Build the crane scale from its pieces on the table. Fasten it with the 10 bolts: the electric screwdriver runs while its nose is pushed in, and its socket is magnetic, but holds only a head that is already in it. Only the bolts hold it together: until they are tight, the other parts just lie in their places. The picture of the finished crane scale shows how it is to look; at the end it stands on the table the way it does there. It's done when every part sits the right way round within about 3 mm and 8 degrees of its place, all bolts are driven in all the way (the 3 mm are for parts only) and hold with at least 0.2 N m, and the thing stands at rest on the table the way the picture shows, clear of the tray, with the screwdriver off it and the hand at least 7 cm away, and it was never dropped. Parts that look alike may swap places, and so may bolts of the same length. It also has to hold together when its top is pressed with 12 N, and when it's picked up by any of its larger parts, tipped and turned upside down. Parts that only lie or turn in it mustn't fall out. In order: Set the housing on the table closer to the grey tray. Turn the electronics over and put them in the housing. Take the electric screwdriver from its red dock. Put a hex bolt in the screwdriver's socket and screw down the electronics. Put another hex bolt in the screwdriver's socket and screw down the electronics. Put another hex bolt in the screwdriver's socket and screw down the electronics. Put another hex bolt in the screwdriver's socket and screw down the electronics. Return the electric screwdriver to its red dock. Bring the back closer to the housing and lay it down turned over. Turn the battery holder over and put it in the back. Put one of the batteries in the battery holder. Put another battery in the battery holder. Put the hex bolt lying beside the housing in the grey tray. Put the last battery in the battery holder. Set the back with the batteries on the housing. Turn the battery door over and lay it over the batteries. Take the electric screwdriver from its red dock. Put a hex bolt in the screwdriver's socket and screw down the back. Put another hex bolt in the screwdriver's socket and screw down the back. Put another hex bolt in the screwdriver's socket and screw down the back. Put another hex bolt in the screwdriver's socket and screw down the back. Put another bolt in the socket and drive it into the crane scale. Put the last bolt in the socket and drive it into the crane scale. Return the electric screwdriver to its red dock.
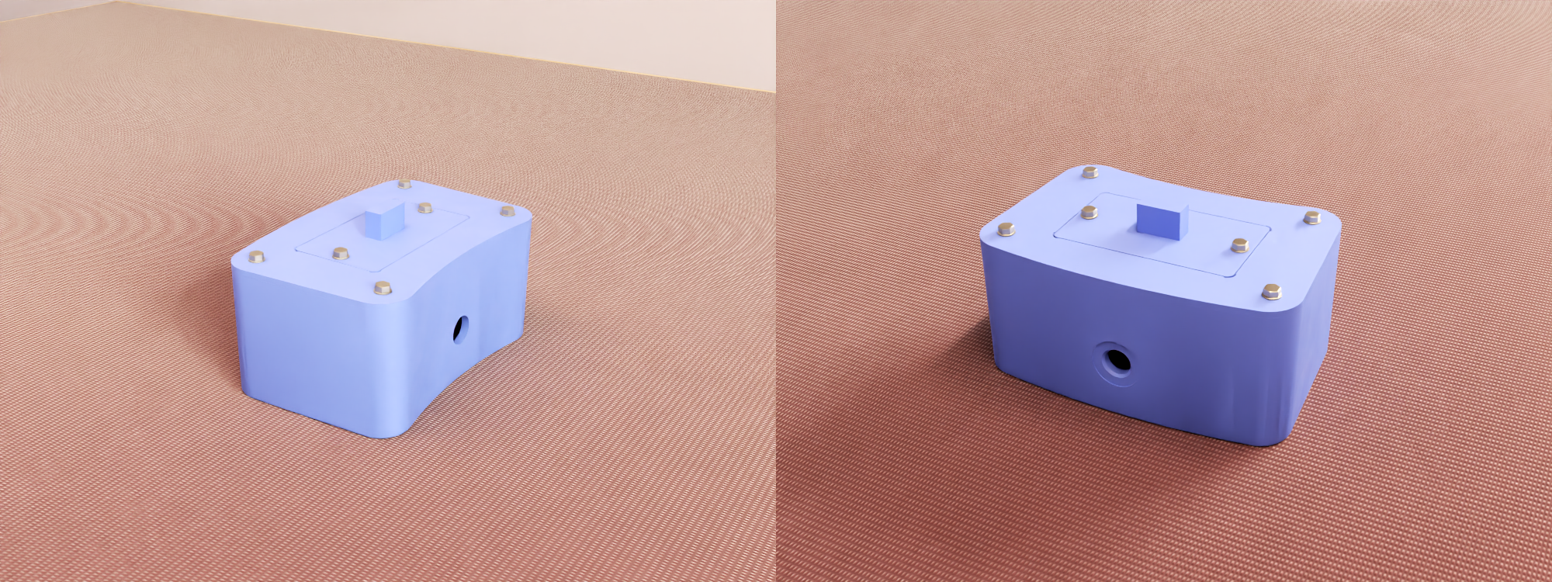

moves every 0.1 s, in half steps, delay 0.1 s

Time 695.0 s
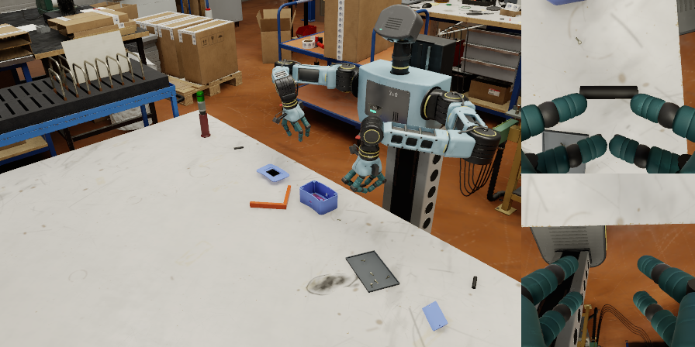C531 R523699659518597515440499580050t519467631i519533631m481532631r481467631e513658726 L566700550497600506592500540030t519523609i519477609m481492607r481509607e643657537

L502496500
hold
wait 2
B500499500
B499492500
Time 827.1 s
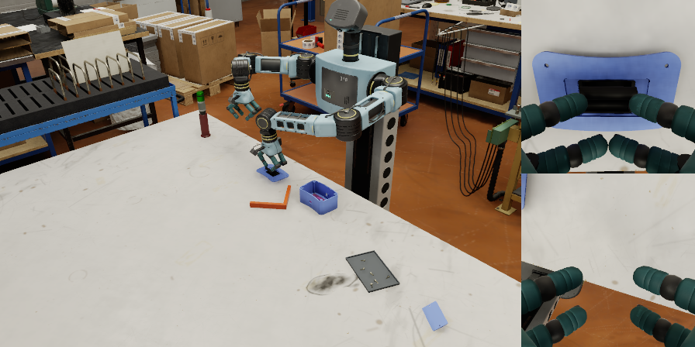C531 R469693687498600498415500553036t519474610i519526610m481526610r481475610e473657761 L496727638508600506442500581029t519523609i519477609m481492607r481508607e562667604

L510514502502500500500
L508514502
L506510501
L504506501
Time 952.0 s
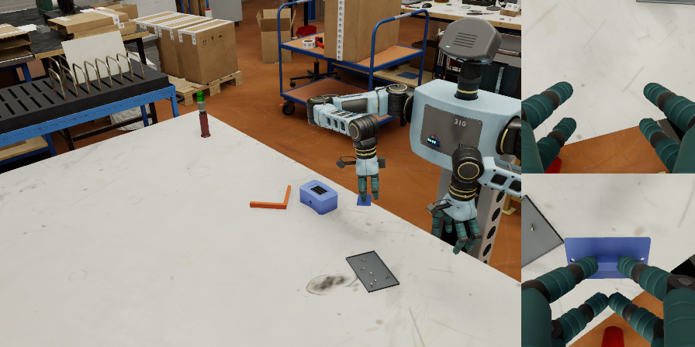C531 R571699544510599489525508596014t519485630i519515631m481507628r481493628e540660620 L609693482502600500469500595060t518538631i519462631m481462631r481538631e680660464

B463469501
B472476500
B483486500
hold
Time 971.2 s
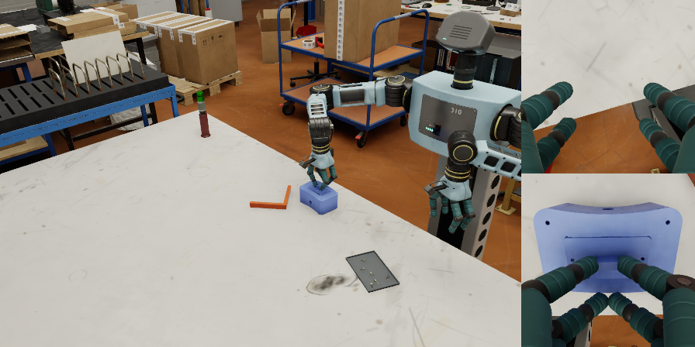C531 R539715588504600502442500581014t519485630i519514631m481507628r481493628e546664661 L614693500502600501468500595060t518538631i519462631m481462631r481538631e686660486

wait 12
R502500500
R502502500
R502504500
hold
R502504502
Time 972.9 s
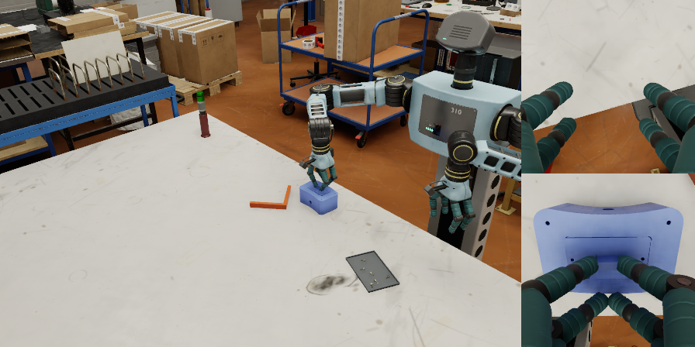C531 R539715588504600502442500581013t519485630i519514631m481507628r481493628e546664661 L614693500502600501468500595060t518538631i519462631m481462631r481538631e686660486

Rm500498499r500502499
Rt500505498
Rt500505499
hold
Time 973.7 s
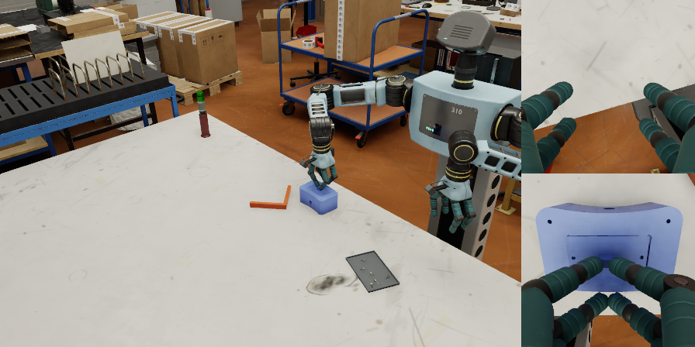C531 R540714588503600502442500581003t519489629i519508628m481507628r481493628e546664661 L614693500502600501468500595060t518538631i519462631m481462631r481538631e686660486

Rt500494502i500508503m500508502r500492502
Rt500494502m500508502
Ri500506502r500494501
Ri500503501m500504501r500496501
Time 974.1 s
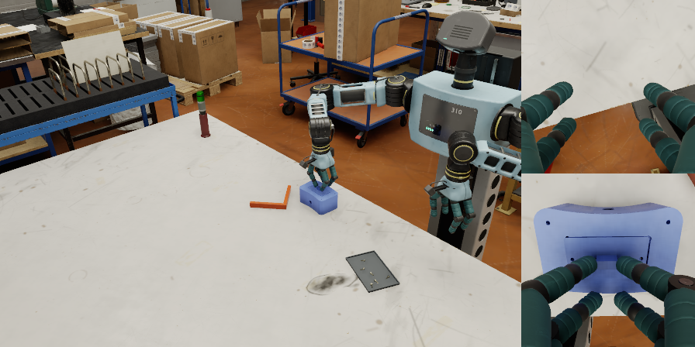C531 R539715588503600502442500581017t519483631i519515630m481514630r481486630e546664661 L614693500502600501468500595060t518538631i519462631m481462631r481538631e685660486

hold
hold
Rm500501500
Ri500501500m500501500r500499500
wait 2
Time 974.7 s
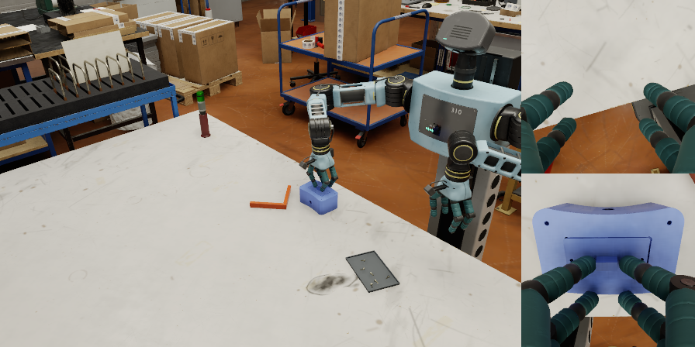C531 R539715588504600502442500581019t519482631i519517631m481517631r481483631e546664661 L614693500502600501468500595060t518538631i519462631m481462631r481538631e686660486

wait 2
R502500498
R505500497
R505500495
R505500495
hold
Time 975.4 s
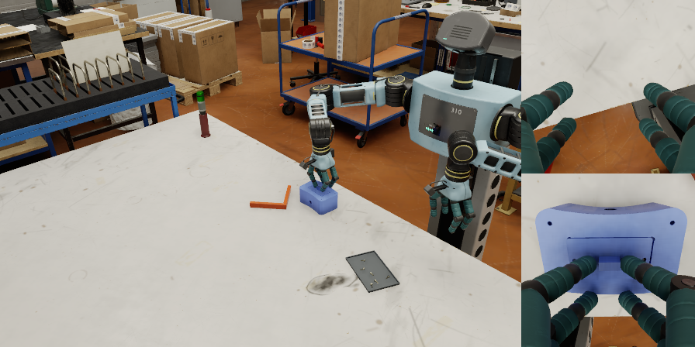C531 R540715587504600502442500581020t519483631i519518631m481517631r481482631e546664661 L614693500502600501468500595060t518538631i519462631m481462631r481538631e686660486

hold
R499500504
R496500509
R493500513
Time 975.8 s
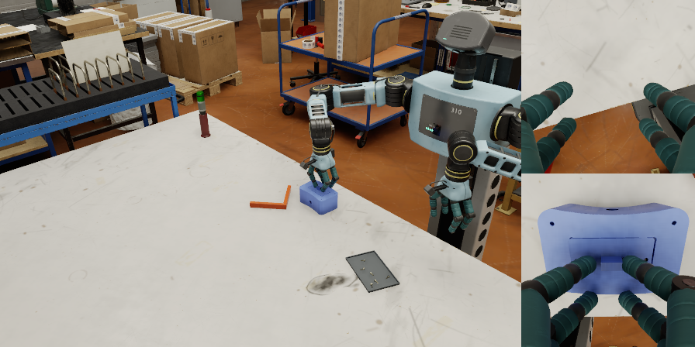C531 R540715587503600502442500581021t519482631i519519631m481517631r481482631e546664661 L614693500502600501468500595060t518538631i519462631m481462631r481538631e686660486

R493500513
R494500509
hold
R502500500
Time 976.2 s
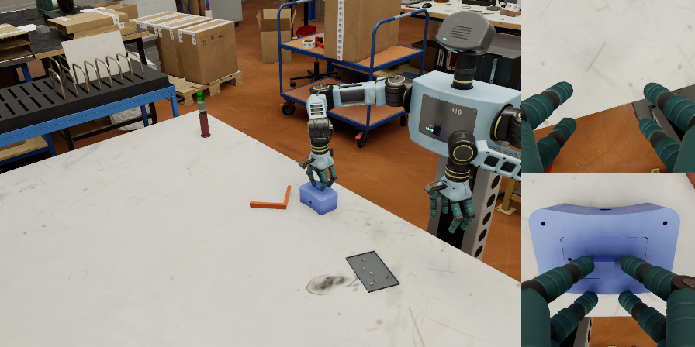C531 R539715588504600502442500581021t519481631i519518631m481517631r481482631e547664662 L614693500502600501468500595060t518538631i519462631m481462631r481538631e686660486

R505500497
R507500495
R507500495t500494499i500506500m500507500r500494500
R505500497t500494500
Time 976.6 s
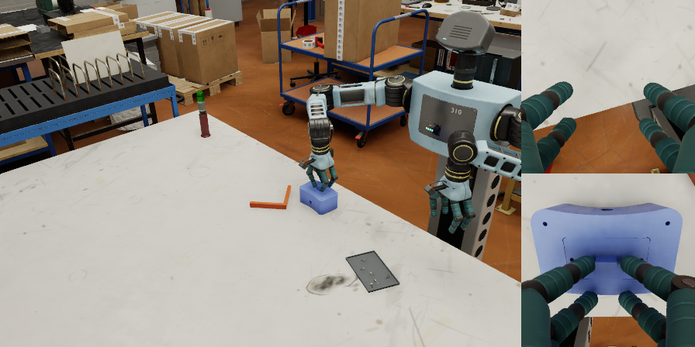C531 R539715588504600502442500581021t519482631i519518631m481518631r481482631e547664662 L614693500502600501468500595060t518538631i519462631m481462631r481538631e686660486

R502500500i500505500
Rr500497500
hold
hold
hold
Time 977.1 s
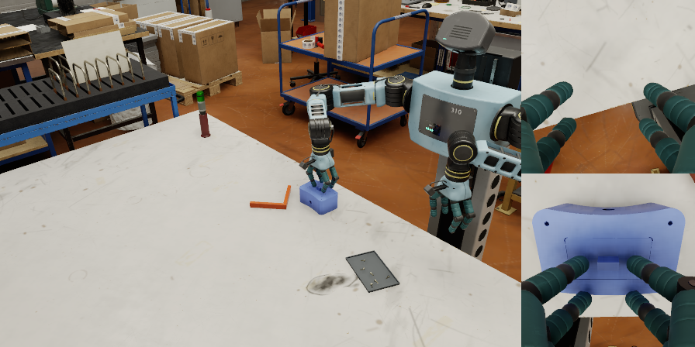C531 R539715588504600502442500581032t519476631i519524631m481524631r481476631e546664661 L614693500502600501468500595060t518538631i519462631m481462631r481538631e686660486

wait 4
Re503530494
R500488502
R500472502t500498500i500502500m500502500r500498500
R492452498495500507500t500487500i500513500m500513500r500487500
R487440493488500518500t500494500i500505500m500504500r500495500
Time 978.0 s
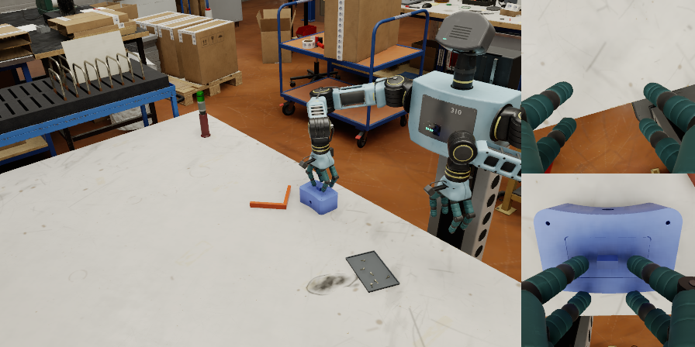C531 R539714588504600502442500581033t519476631i519524631m481525631r481476631e547667661 L613693500502600501468500595060t518538631i519462631m481462631r481538631e686660486

R482436490485500526500t500489500i500512500m500511500r500489500
R480438490483500527500t500484500i500517500m500517500r500483500
R483454493486500522500
R491472496
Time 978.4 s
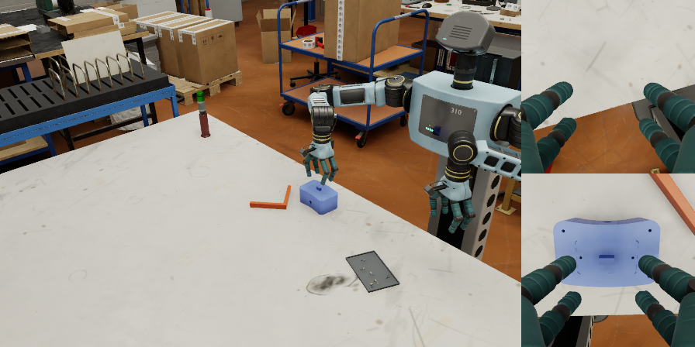C531 R536705586492600495442499581059t519462632i519537631m481537631r481463631e547664663 L614693500502600501468500595060t518538631i519462631m481462631r481538631e686660486

hold
hold
hold
hold
hold
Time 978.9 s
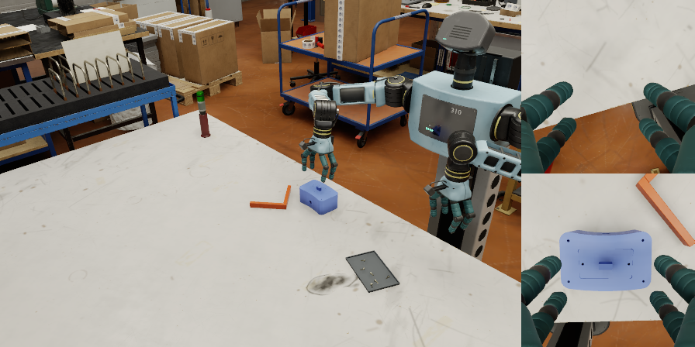C531 R535701585487599491442499581080t519452631i519548631m481548631r481452631e547663664 L614693500502600501468500595060t518538631i519462631m481462631r481538631e686660486

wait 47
R502496500
R504478501
R504454501
R504422503
R504398503
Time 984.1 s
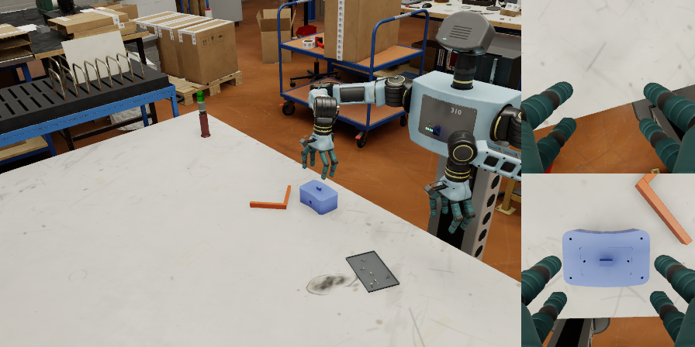C531 R535697585487599491442499581080t519452631i519548631m481548631r481452631e547663663 L613693500502600501468500595060t518538631i519462631m481462631r481538631e686660486

R504382503e496442481
R502378502e498422481 Le498500500
R502392500e501420484
R502412498e505434485
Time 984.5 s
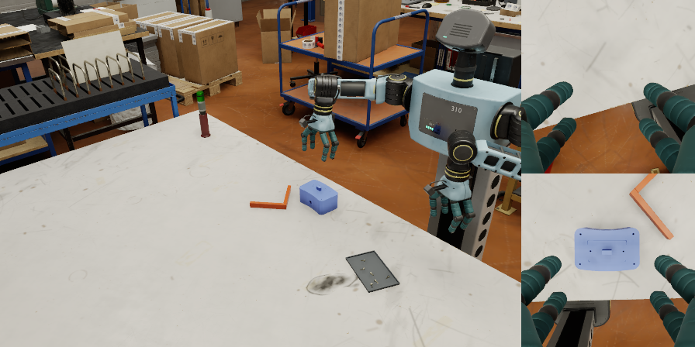C531 R535679586487599491442499581080t519452631i519548631m481548631r481452631e546654661 L613693500502600501468500595060t518538631i519462631m481462631r481538631e686659486

R502442498
hold
hold
hold
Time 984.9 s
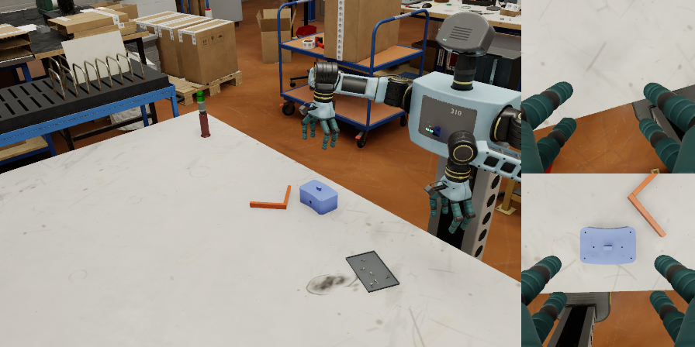C531 R535670585487599491442499581080t519452631i519548631m481548631r481452631e547646659 L614693500502600501468500595060t518538631i519462631m481462631r481538631e685661486

hold
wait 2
B500498500
B500494500
B500489500
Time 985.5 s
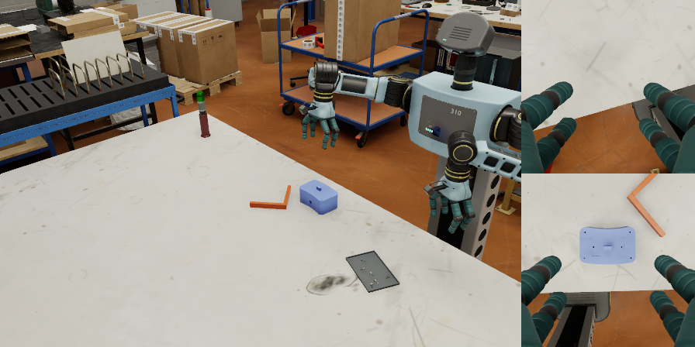C531 R535670585487599492442499581080t519452631i519548631m481548631r481452631e546646659 L613693500502600501468500595060t518538631i519462631m481462631r481538631e685661486

B500483500
B500477500
B500471500
B500466500
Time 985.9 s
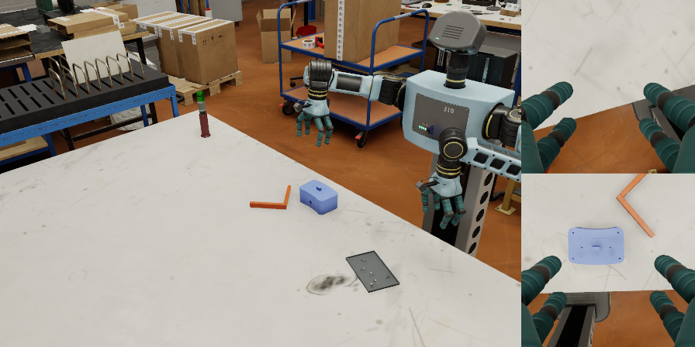C531 R530670592487599492442499581080t519452631i519548631m481548631r481452631e542646665 L609693506502600501468500595060t518538631i519462631m481462631r481538631e681661492

B500462501
B500457501
R500498502 B500452500
B500448500
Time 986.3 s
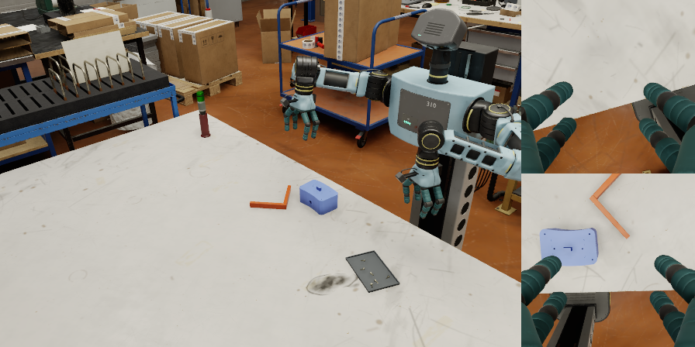C531 R520670605487599492441499581080t519452631i519548631m481548631r481452631e532646677 L598693520502600501468500595060t518538631i519462631m481462631r481538631e672661504

B500444500
B500440501
B500437501
B500434501
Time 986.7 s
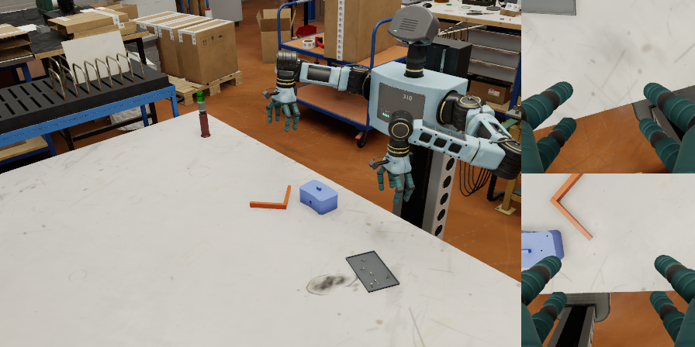C531 R505670624487599492441499581080t519452631i519548631m481548631r481452631e518646695 L583693539502600501468500595060t518538631i519462631m481462631r481538631e657661523

B500432500
B500430500
B500428500
B500426501
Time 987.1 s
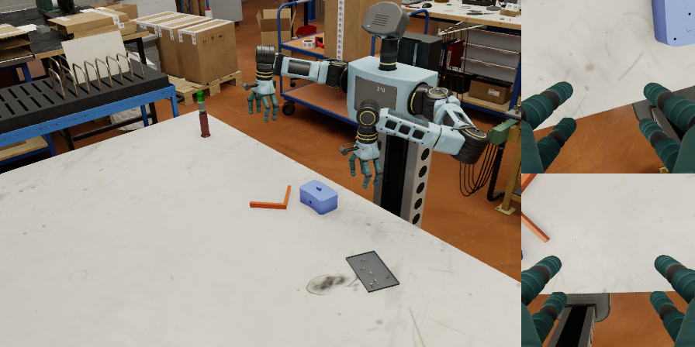C531 R489670644487599491441499581080t519452631i519548631m481548631r481452631e500646718 L568693559502600501468500595060t518538631i519462631m481462631r481538631e640661546

B500425501
B500424501
B500424500
B500425500
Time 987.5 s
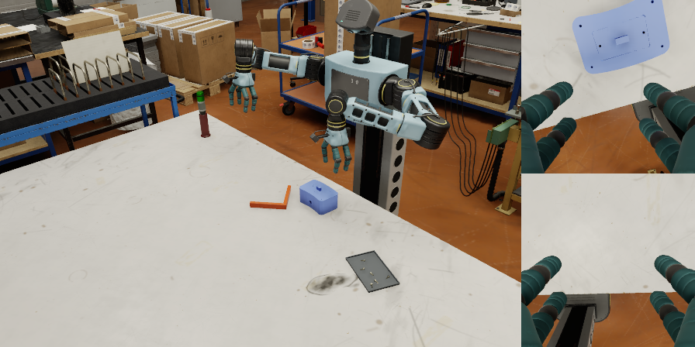C531 R467670672487599491441499581080t519452631i519548631m481548631r481452631e480646743 L546693588502600501468500595060t518538631i519462631m481462631r481538631e620661571

B500426501
B500427501
B500428501
B500430500
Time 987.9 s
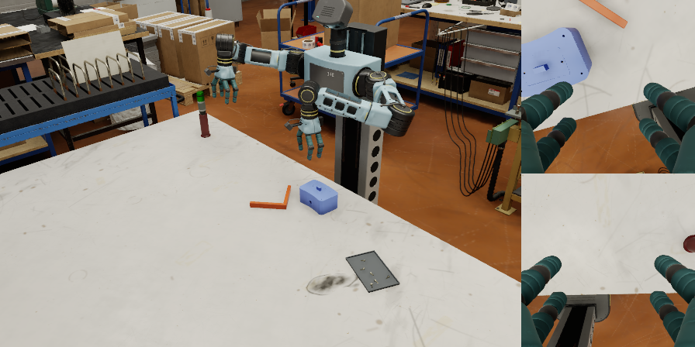C531 R447670697487599491441499581080t519452631i519548631m481548631r481452631e461646768 L527693612502600501468500595060t518538631i519462631m481462631r481538631e601661596

B500433500
B500436501
B500439501
B500442501
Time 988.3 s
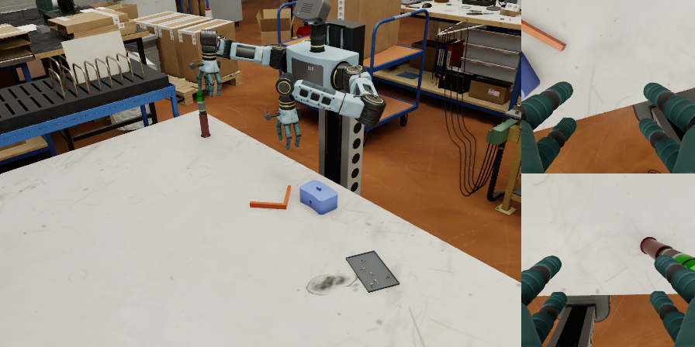C531 R430670719487599491441499581080t519452631i519548631m481548631r481452631e443646790 L509693635502600501467500595060t518538631i519462631m481462631r481538631e583661619

B500446500
B501450500
B501455500
B500460501
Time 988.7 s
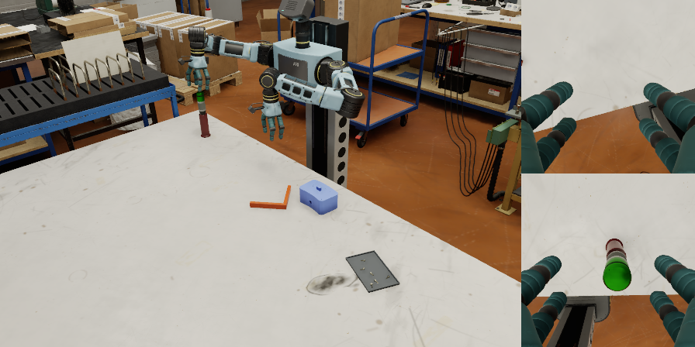C531 R416670737487599491441500581080t519452631i519548631m481548631r481452631e428646808 L495693652502600501467500595060t518538631i519462631m481462631r481538631e569661637

B499465500
B500469500
B500474500
B500480500
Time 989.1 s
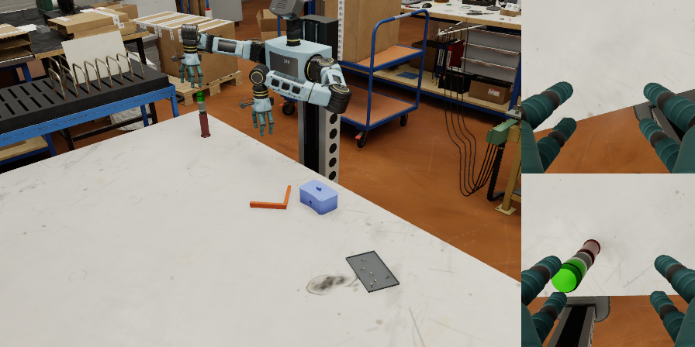C531 R407670748487599491441499580080t519452631i519548631m481548631r481452631e419646821 L486693664502600501467500595060t518538631i519462631m481462631r481538631e559661649

B500486500
B500491500
hold
hold
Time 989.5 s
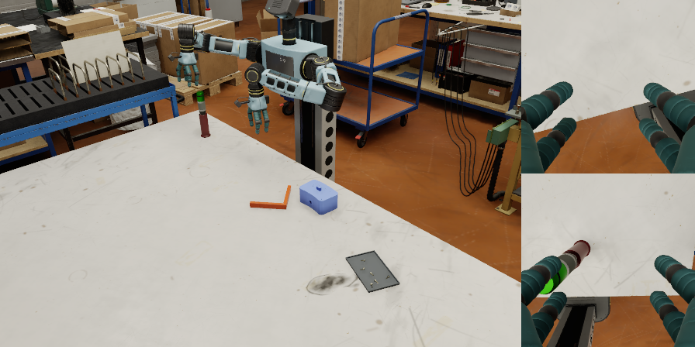C531 R403670752487599491441499580080t519452631i519548631m481548631r481452631e414646826 L483693668502600501467500595060t518538631i519462631m481462631r481538631e555661654

hold
hold
hold
hold
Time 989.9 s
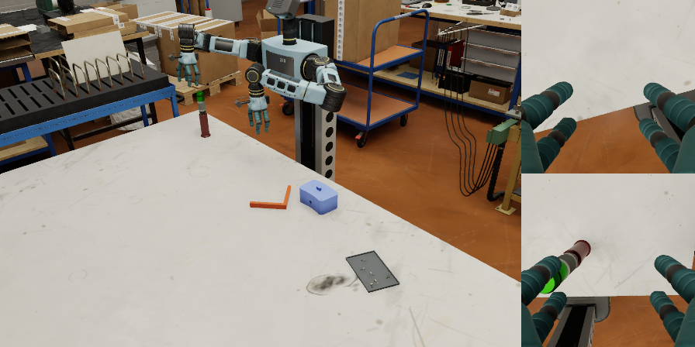C531 R404670752487599491441499580080t519452631i519548631m481548631r481452631e414646826 L483693667502600501467500595060t518538631i519462631m481462631r481538631e555661654

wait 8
Rt500497500i500503500m500503500r500497500
R504496489498498502500t500495500i500505500m500505500r500495500
R508494471497492504500i500505500r500495500e501482482
R513488443495486507500
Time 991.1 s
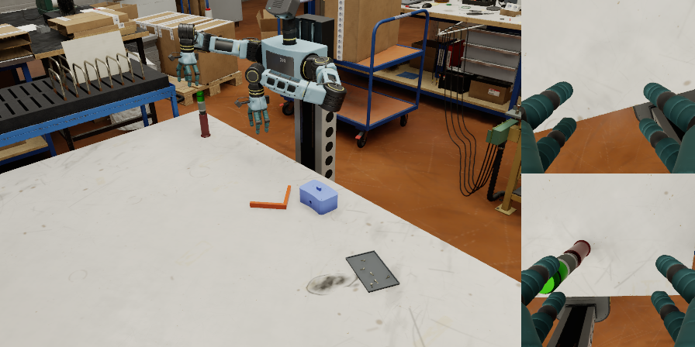C531 R404670752487599491440499580084t519450632i519550631m481550631r481450631e414646826 L483693668502600501467500595060t518538631i519462631m481462631r481538631e555661654

R518480420492480509500
R521476404490478510500
R522480398489476512500
R519484410490478510500
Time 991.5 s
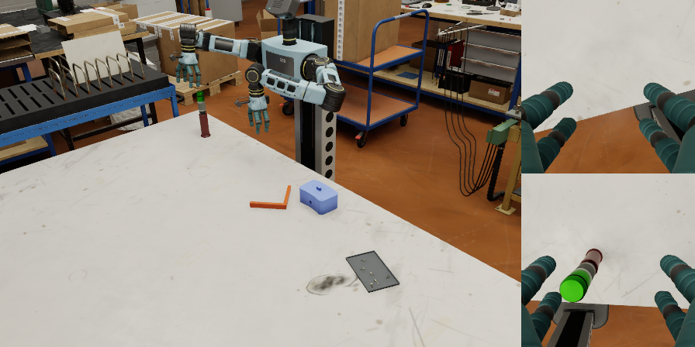C531 R405667740484598487433499575089t519447632i519553631m481552631r481447631e414642818 L483693668502600501467500595060t518538631i519462631m481462631r481538631e555661654

R516490430492482509500
R511494455
R506496479495494503500
hold
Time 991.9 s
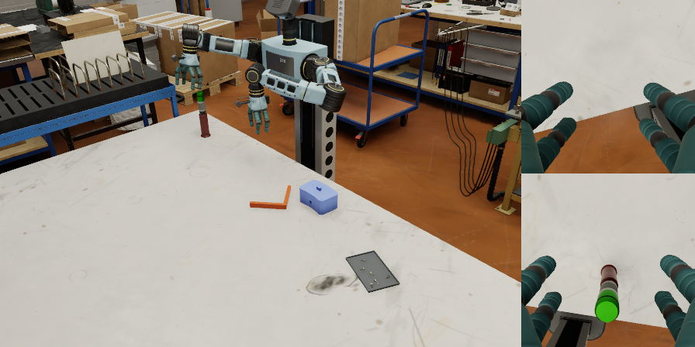C531 R408666728481596481426499567089t519447632i519553631m481552631r481447631e415640808 L483693667502600501467500595060t518538631i519462631m481462631r481538631e555661654

hold
hold
hold
hold
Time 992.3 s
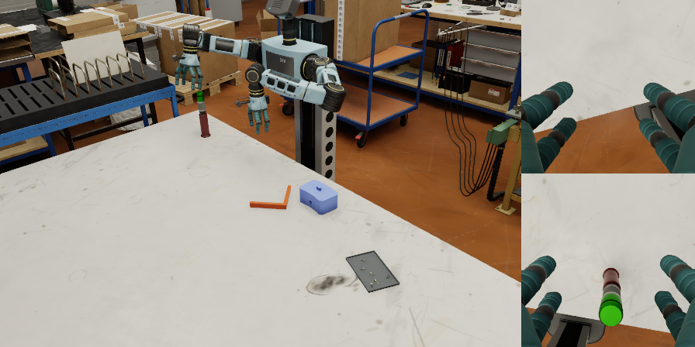C531 R408665726481596480425499566089t519447632i519553631m481553631r481447631e415640808 L483693667502600501467500595060t518538631i519462631m481462631r481538631e555661654

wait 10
R504500503t500503500i500497500m500497500r500503500
R512508512507500495500t500502500i500495501m500495501r500505501
R521518527514502489500t500505500i500491501m500491501r500509501
R536532546528502481500t500506501i500489501m500489501r500511501e500494502
R545542560536502474500t500504500i500493500m500493500r500507500e503484507
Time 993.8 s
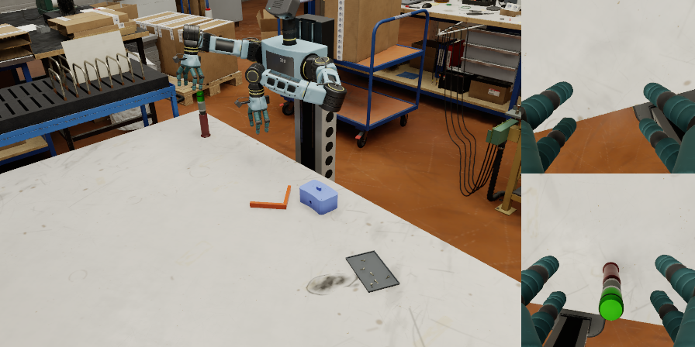C531 R410667729484597484425499567080t519451632i519547632m481547632r481453632e415641808 L483693667502600501467500595060t518538631i519462631m481462631r481538631e555661654

R543556559533500476500t500506500i500492500m500492500r500508500
R533568549524500482500t500506499i500493499m500492499r500508499
R518580534t500507499i500492499m500492499r500508499
R508586520507500495500t500500499i500504499m500505499r500496499e493528515
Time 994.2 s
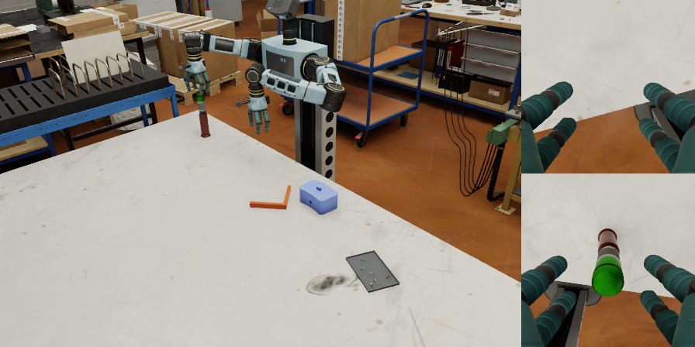C531 R416676737495600500425496566063t519458631i519538632m481537632r481463632e415640810 L483693667502600501467500595060t518538631i519462631m481462631r481538631e555661654

R504586511
R503582505t500497500m500507500
R501574504
R503568507
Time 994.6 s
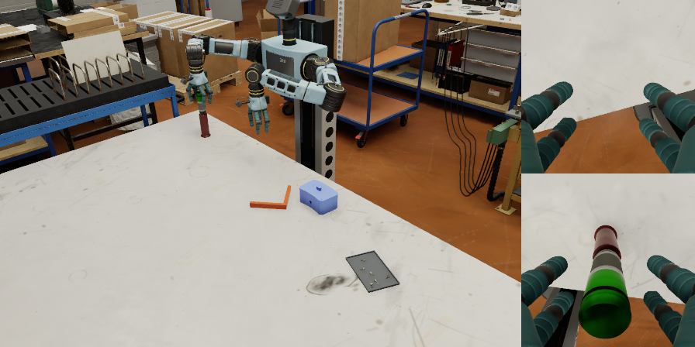C531 R417688739497600503425496566068t519458631i519541631m481542631r481459631e414645812 L483693668502600501467500595060t518538631i519462631m481462631r481538631e555661654

R503548507
hold
hold
hold
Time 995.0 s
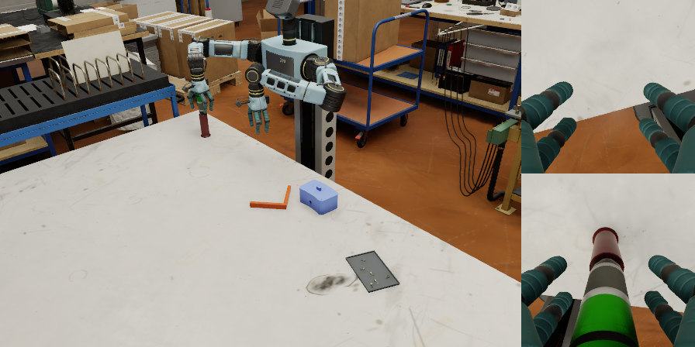C531 R417698740497600503425496566069t519457631i519542631m481543631r481458631e413649813 L483693668502600501467500595060t518538631i519462631m481462631r481538631e555661654

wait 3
R500502500
R500504500
R498508500
R500508500
R500508500
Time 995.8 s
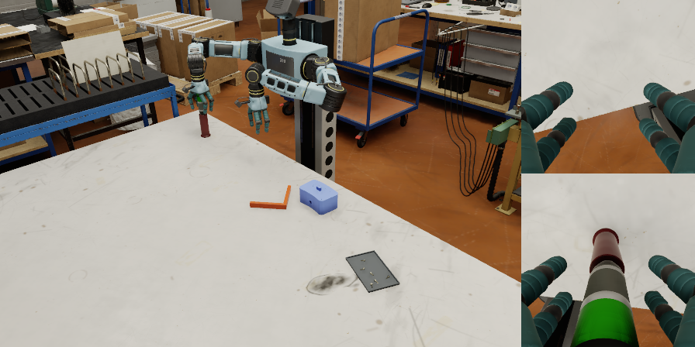C531 R417698739497600502425496566069t519457631i519542631m481543631r481458631e413649813 L483693667502600501467500595060t518538631i519462631m481462631r481538631e555661654

R502506498
R502508498
R502498502
R500498502
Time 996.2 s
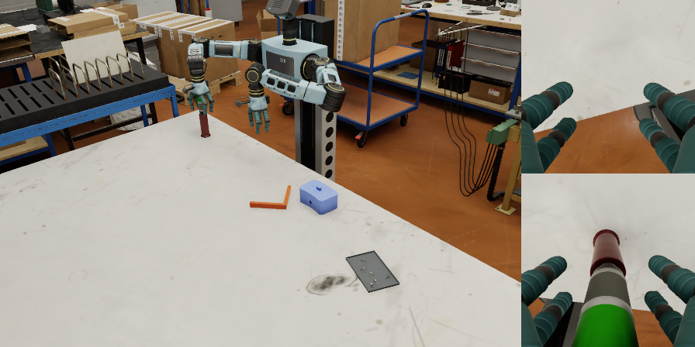C531 R417699739497600502425496566069t519457631i519542631m481543631r481458631e413649813 L483693668502600501467500595060t518538631i519462631m481462631r481538631e555661654

hold
hold
hold
hold
Rt500504500i500496500m500497500r500504500
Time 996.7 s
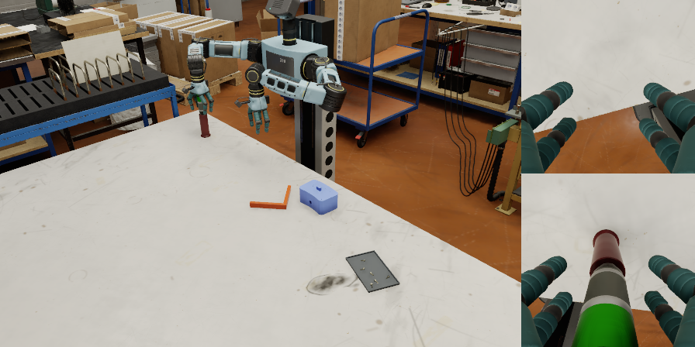C531 R417699739497600502425496566069t519457631i519542631m481543631r481458631e413649813 L483693668502600501467500595060t518538631i519462631m481462631r481538631e555661654

Rt500513500i500488500m500488500r500512500
Ri500488500r500512500
Rt500512500i500488500m500488500r500512500
Rt500512500i500488500m500488500r500512500
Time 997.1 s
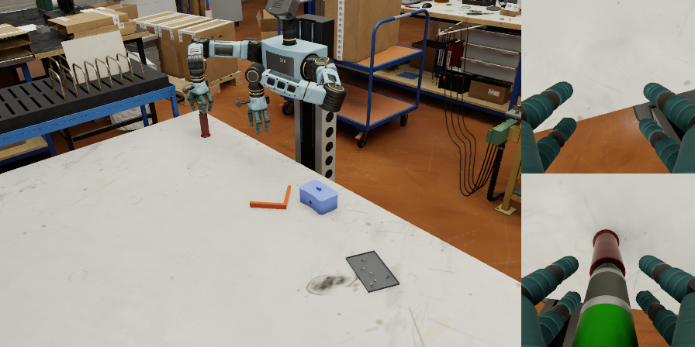C531 R417699739497600502425496566051t519467631i519534631m481535631r481466631e413649813 L483693668502600501467500595060t518538631i519462631m481462631r481538631e555661654

Rt500512500i500488500m500488500r500512500
Rt500512500i500488500m500487500r500512500
Rt500512500i500488500m500487500r500512500
Rt500502499i500496499m500496499r500503499
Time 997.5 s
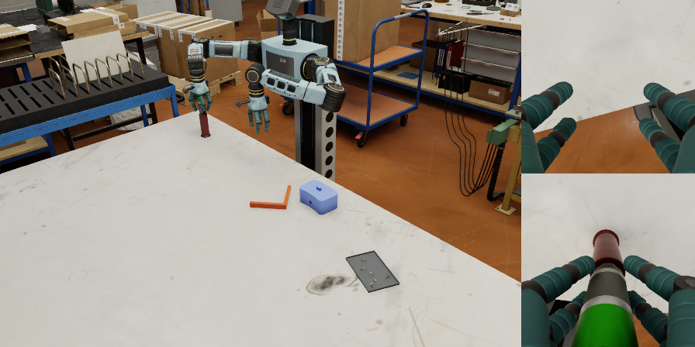C531 R417699739497600502425496566021t519483631i519519631m481519631r481480631e413649813 L483693668502600501467500595060t518538631i519462631m481462631r481538631e555661654

Rt500508496i500486494m500485494r500515494
Rt500516491i500474485m500471484r500529484
R502498500t500524486i500464475m500460473r500540473
Ri500470479
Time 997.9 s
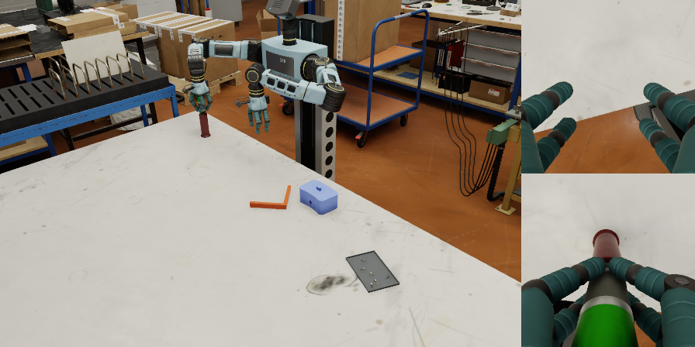C531 R417699739497600503425496566000t519492627i519507627m481515630r481484630e413649813 L483693668502600501467500595060t518538631i519462631m481462631r481538631e555661654

Rt499516490
hold
hold
Ri500473480
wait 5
R502492500
R502482500
R504470501
